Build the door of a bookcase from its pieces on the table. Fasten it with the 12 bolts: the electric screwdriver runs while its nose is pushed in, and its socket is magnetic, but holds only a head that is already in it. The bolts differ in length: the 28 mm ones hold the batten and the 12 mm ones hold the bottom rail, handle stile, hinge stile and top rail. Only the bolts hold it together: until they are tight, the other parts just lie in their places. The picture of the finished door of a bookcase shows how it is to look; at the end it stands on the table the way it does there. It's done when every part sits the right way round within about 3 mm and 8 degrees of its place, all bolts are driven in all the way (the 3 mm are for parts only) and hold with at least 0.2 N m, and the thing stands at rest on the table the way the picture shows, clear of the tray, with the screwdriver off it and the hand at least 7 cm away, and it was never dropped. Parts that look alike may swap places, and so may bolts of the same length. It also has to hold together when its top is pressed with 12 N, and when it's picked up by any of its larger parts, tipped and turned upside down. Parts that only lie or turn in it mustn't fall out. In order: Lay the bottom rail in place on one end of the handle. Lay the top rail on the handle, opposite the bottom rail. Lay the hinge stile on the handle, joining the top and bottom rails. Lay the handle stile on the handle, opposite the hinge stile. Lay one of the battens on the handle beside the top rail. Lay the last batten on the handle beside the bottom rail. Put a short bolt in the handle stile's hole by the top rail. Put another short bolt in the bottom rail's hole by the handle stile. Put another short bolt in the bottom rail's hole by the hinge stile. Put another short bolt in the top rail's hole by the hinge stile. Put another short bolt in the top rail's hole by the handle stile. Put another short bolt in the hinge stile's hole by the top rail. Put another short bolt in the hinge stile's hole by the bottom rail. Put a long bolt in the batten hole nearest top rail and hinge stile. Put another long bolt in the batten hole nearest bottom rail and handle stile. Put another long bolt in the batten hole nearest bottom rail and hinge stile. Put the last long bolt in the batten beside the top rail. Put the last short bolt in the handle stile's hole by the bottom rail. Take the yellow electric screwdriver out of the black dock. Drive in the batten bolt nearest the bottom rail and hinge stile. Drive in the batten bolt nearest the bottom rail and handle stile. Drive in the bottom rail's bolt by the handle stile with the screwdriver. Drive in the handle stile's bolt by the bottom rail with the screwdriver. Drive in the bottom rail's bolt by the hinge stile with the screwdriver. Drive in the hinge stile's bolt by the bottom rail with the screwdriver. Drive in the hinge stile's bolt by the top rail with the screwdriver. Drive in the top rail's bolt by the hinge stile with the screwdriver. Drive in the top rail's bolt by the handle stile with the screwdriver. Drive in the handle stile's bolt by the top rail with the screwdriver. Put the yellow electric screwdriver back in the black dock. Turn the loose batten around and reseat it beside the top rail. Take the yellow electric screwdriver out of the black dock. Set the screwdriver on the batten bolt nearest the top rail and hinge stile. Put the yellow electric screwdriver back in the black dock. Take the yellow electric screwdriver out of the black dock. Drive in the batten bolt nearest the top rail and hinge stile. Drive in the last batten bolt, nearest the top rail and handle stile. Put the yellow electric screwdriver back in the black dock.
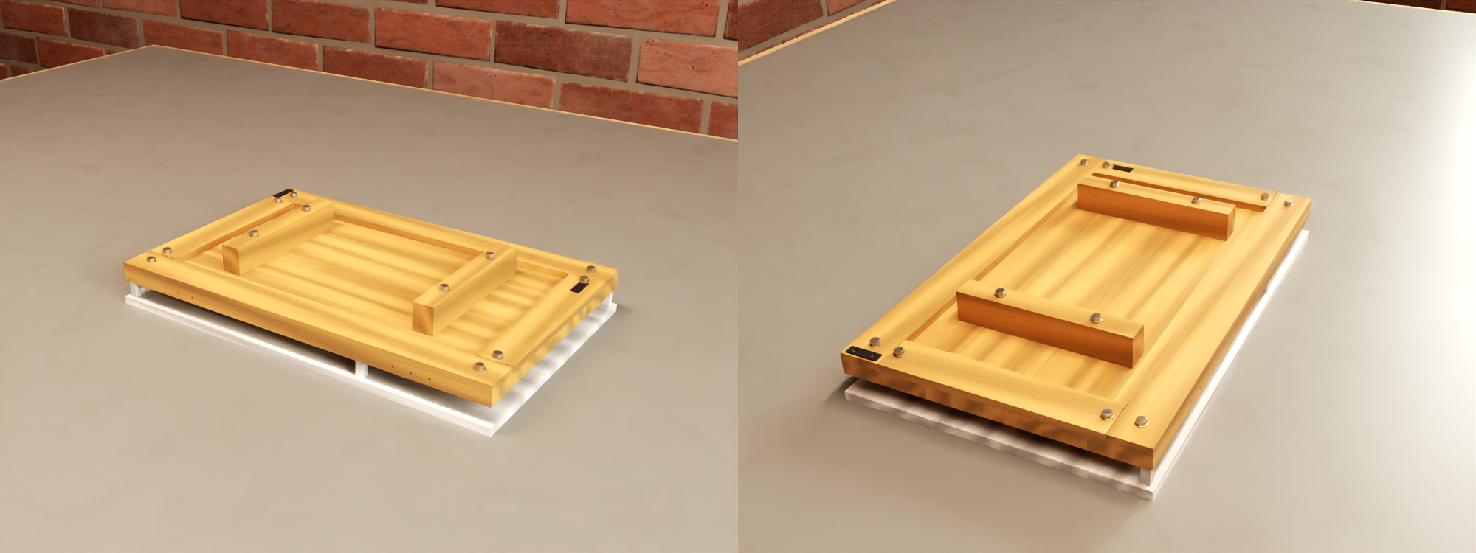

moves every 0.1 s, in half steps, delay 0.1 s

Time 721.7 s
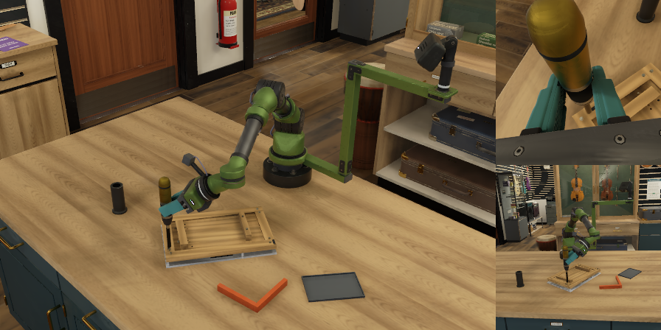C530 R447721571421557522526500596031e517663628

hold
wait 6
R502500501
R502502501
R500502500
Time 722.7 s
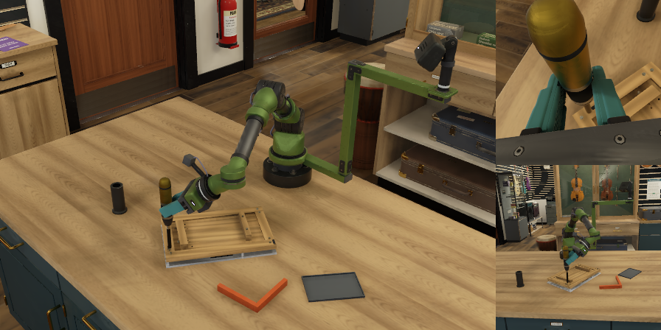C530 R448722571421557522526500596031e517663628

R500504500
R500506500
R500506500
R500506500
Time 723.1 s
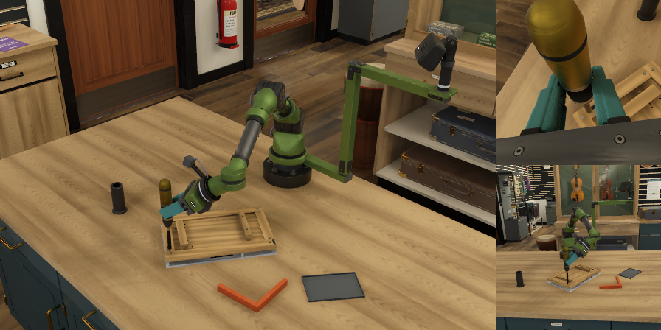C530 R447723571421557522526500597031e517663628

R502508501
R502508501
R500510500
hold
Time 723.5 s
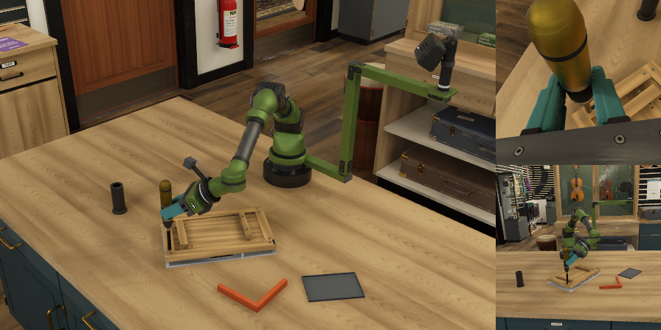C530 R448723571420556522526500597031e517664627

R501508498
hold
hold
hold
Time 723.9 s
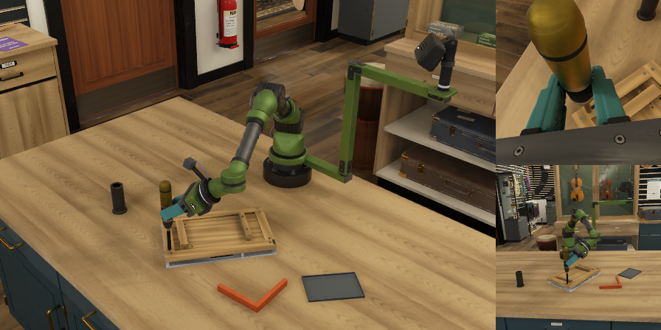C530 R447724571420556522526499596031e517664627

R500506500
hold
hold
hold
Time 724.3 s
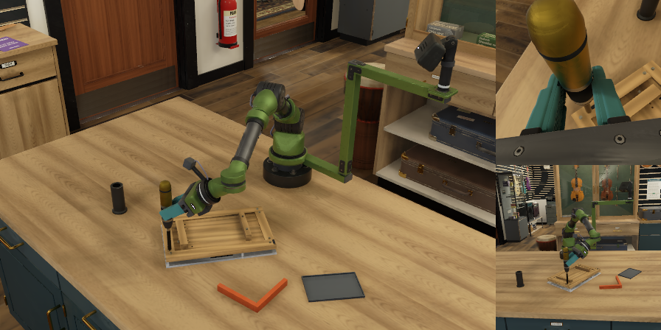C530 R447724571420556522526499596031e517664627

hold
hold
hold
hold
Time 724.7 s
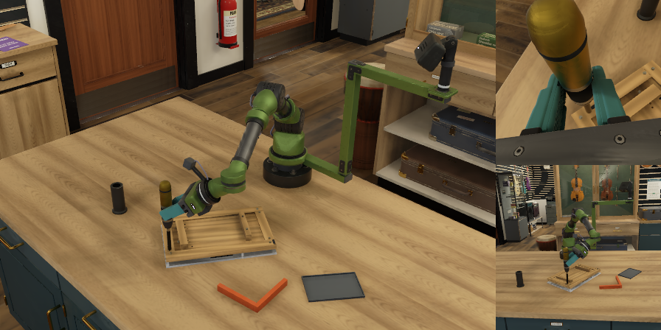C530 R447724571420556522526499596031e517664627

hold
hold
hold
R499506502
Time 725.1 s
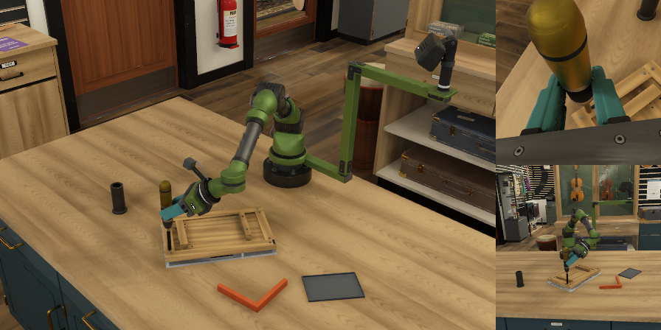C530 R447724571420556522526499596031e517664627

hold
hold
R500508500
hold
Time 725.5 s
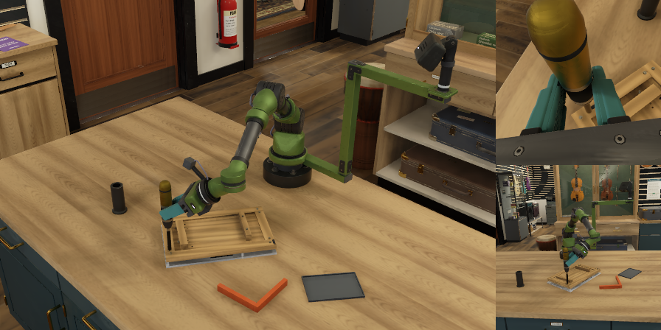C530 R447724571421557522526500597031e517664627

hold
hold
R499508502
hold
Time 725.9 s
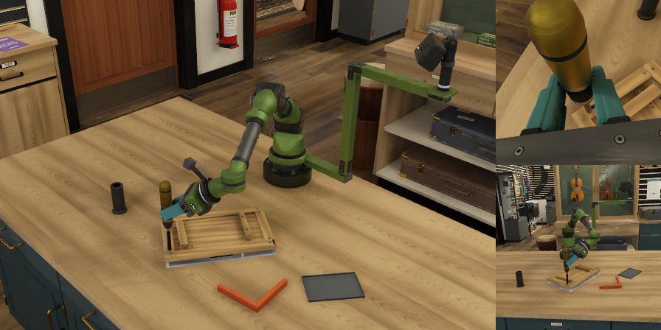C530 R447724571421557522526500597031e517664627

hold
hold
R500508500
hold
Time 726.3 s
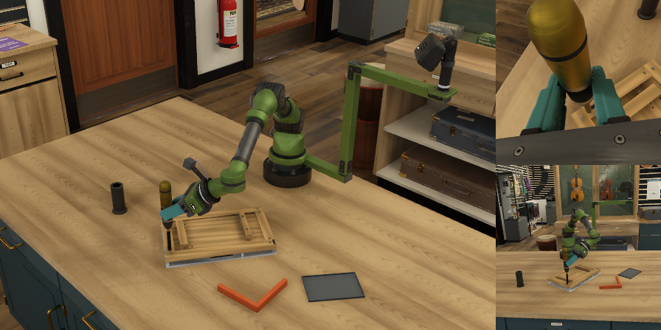C530 R447724571421557522526500597031e517664627

hold
hold
hold
R499508502
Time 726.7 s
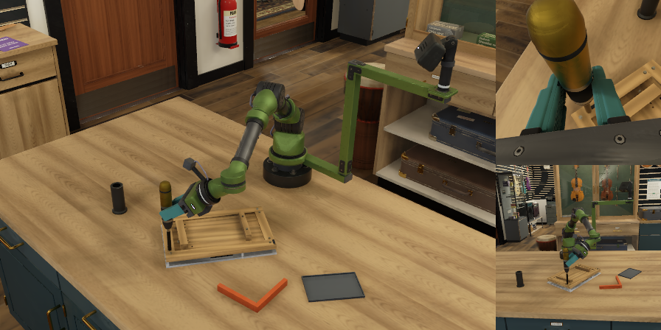C530 R447724571421557522526500597031e517664627

hold
hold
R500508500
hold
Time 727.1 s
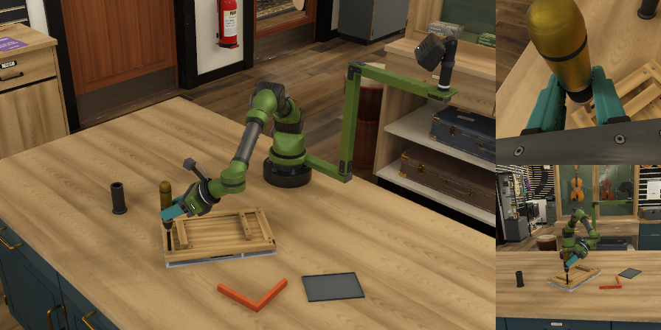C530 R447724571421557522526500597031e517664627

hold
hold
hold
R499508502
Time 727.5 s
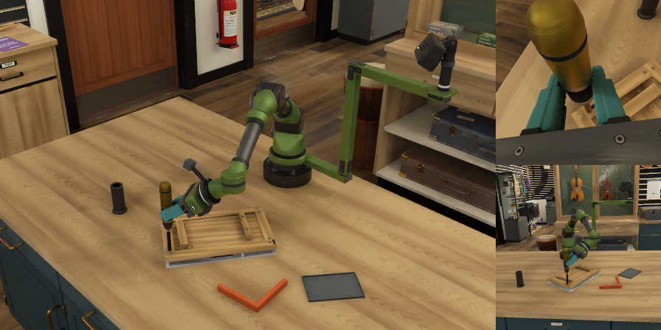C530 R447725571421557522526500597031e517664627

hold
hold
R500508500
hold
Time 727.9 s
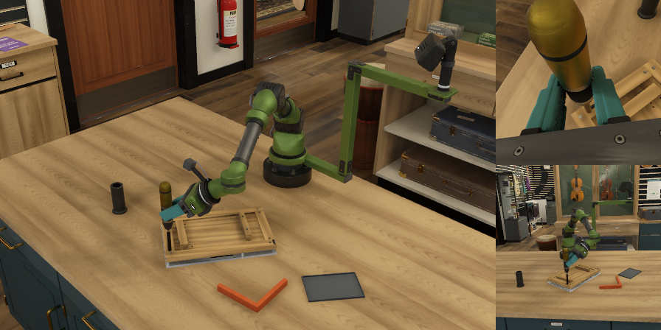C530 R447725571421557522526500597031e517664627

hold
R499508502
hold
hold
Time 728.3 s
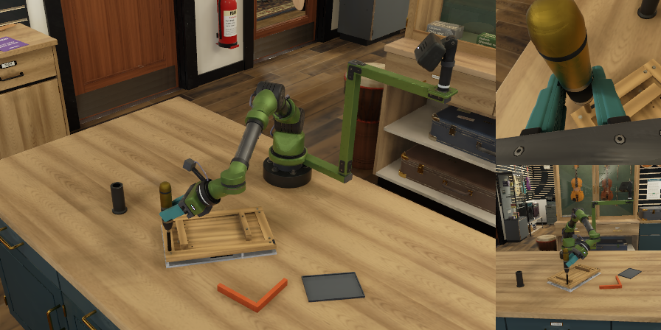C530 R447725571421557522526500597031e517664627

R499508502
hold
hold
R500508500
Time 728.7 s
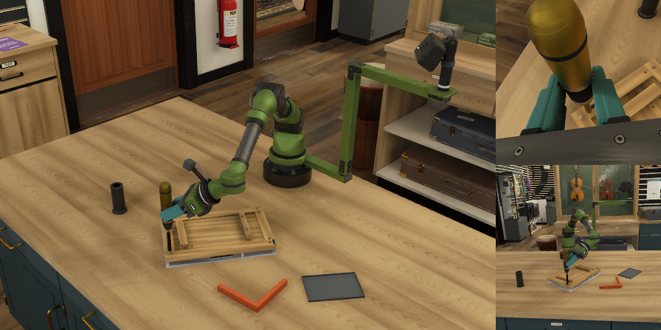C530 R447725571421557522526500597031e517664627

hold
hold
hold
hold
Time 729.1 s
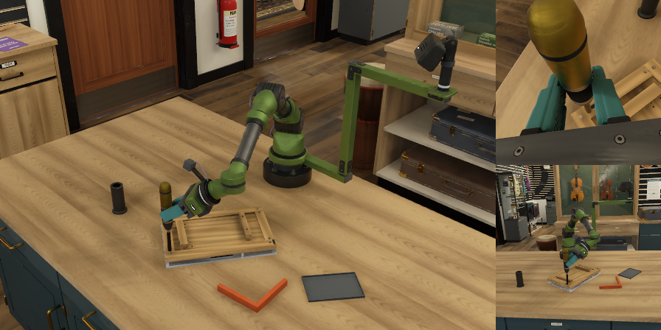C530 R447725571421557522526500597031e517664627

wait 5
R500506500
R500502500500496500500
R499498502500494500500
R497498501501494498500
R497498501501496498500
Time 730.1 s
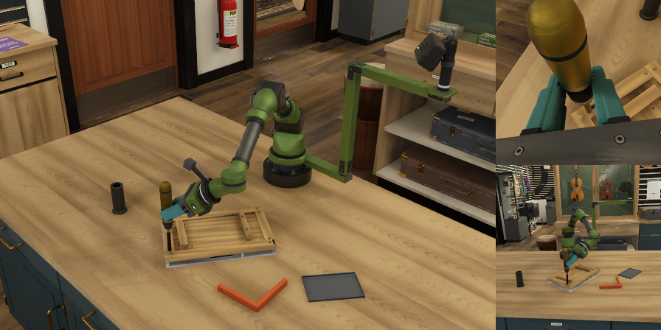C530 R447724571420557520524500597031e517663628

R500496500500496500500
R502494501
R500492500500496500500
R500490500502498501500
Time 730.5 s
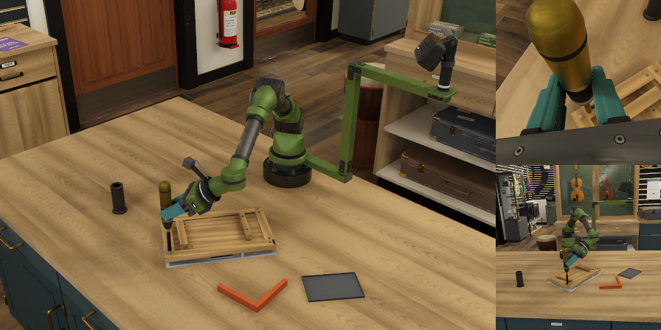C530 R447724571420557517521500598031e517662629

R503492499502502501500
R503492499500504500500
R500490500
R498486499
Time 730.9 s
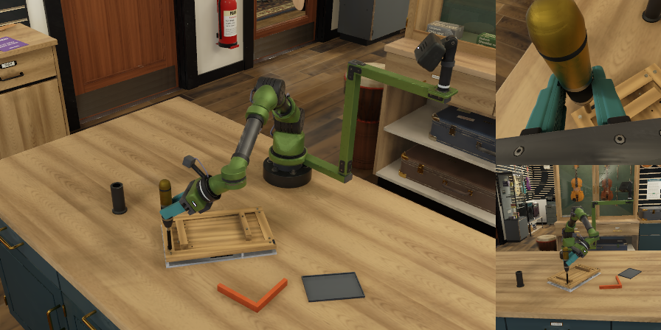C530 R447723571420557518522499598031e517662629

R499484497
R500486494
R500492489
R498498488
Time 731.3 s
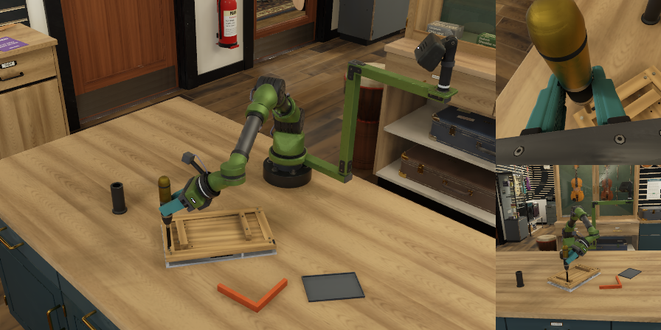C530 R447720570420557518522499598031e517661629

R497500490
R498498495499498502500
hold
hold
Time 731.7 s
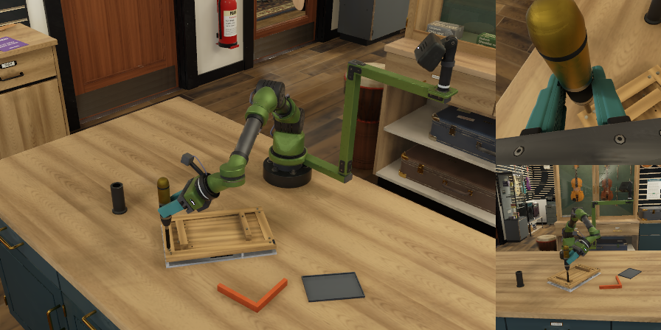C530 R447720568420557518522500598031e517663628

hold
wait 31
R501500498
R503500497
R506502496
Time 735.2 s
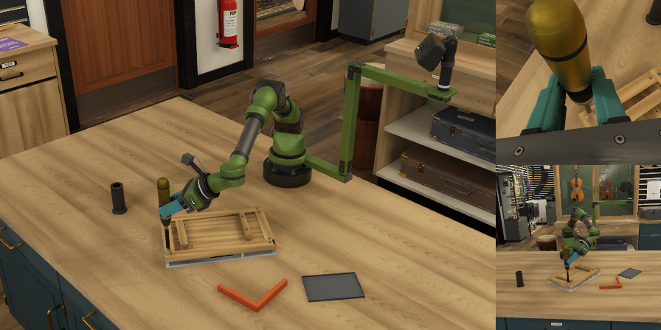C530 R447720568420557517521500598031e517663628

R507502492
R508504490
R507504492
R506504496
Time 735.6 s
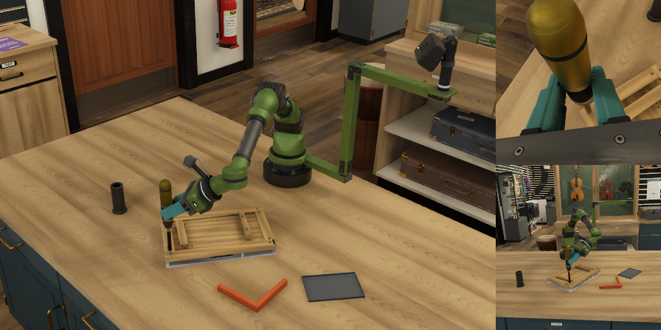C530 R448721567420557517521500598031e518664627

R503502497
hold
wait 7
R500500500
R500502500
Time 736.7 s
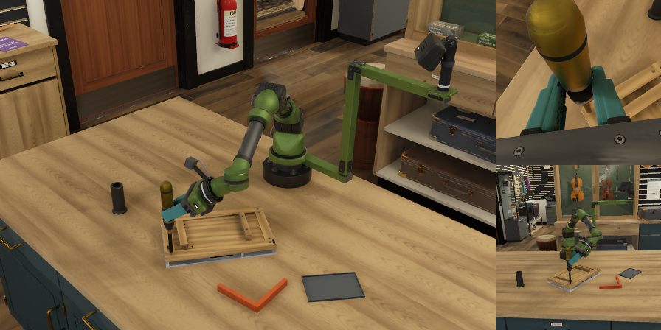C530 R449722566420557517521500598031e518664627

R502504501
R502506501
R500506500
R500506500
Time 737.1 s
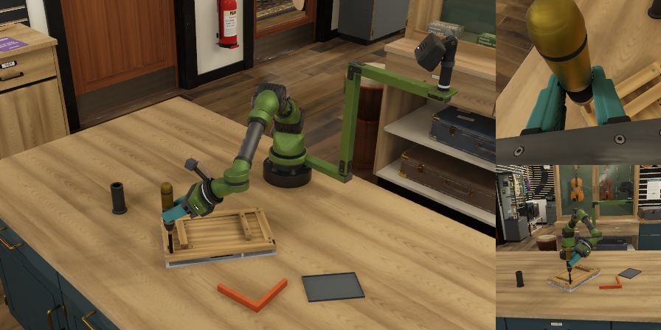C530 R449723566420557517521500598031e518665626

R500510500
R500512500e490506498
R500512500
hold
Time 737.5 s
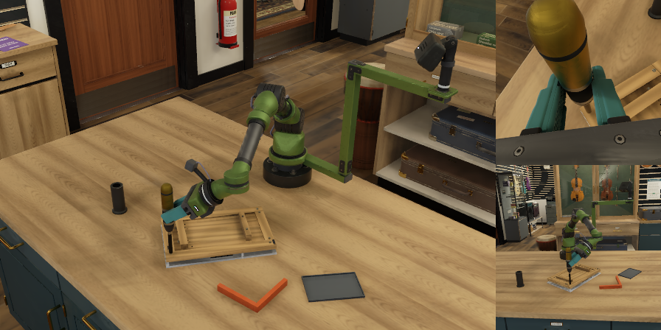C530 R449723566419556518521500598031e518665626

R502510501
hold
hold
hold
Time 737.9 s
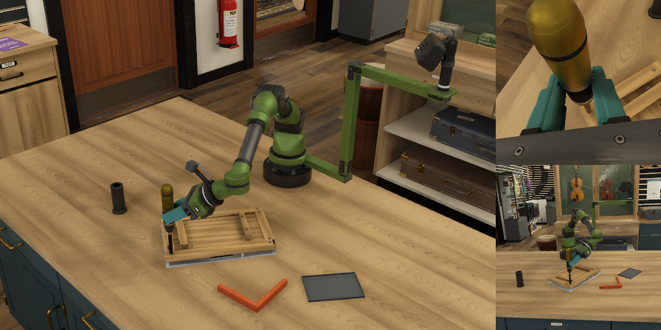C530 R449724566419556518521500598031e517665626

R500508500
hold
hold
hold
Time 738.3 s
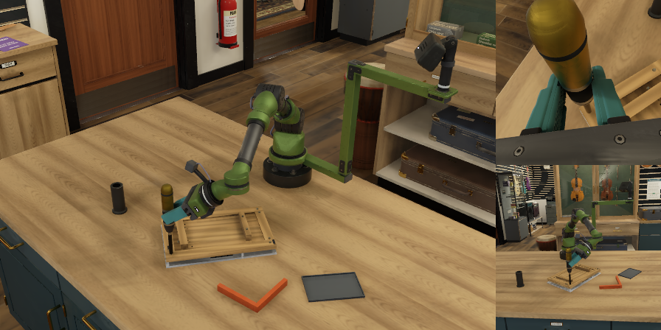C530 R449724566419556518521500598031e517665626

hold
hold
hold
hold
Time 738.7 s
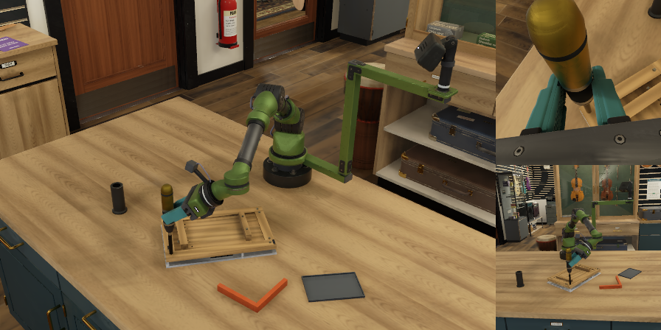C530 R449724566419556518521500598031e517665626

hold
hold
R500506500
R499504502
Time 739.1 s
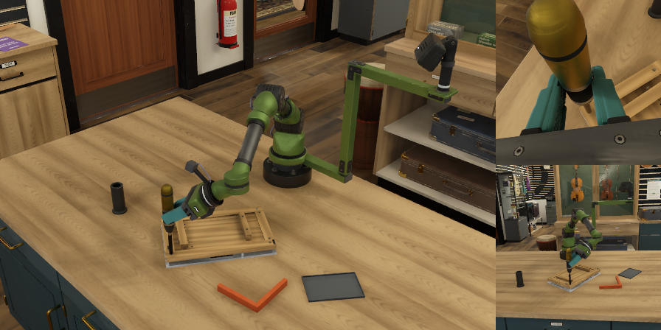C530 R449724566419556518521500598031e517665626

R499506502
hold
R499508502
hold
